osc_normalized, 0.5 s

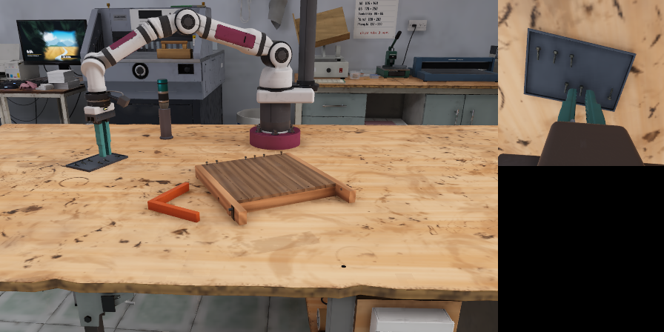R 216 -498 33, 0 0 -100, -94 33 0, 12. Camera 1349 -32 384, -94 -4 -33, -4 100 -1

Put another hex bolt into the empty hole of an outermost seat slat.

[-0.002, -0.002, -0.086, 0.000, 0.000, 0.000, 0.70]
